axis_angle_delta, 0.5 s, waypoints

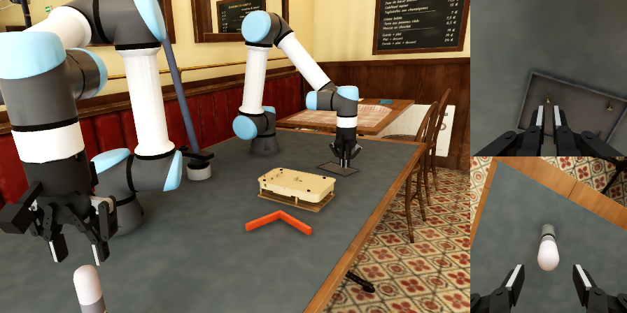R 473 -719 994, -1 1 -100, -89 -45 1, 61. L 503 323 805, 0 1 -100, -100 0 0, 10. Camera 913 -887 1257, -59 74 -32, 79 61 -6

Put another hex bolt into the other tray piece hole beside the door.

right position: 0.0 0.0 0.0; gripper: 6.1
left position: 0.0 -0.1 -1.7; rotation: 0.07 -0.01 1.00 0.9
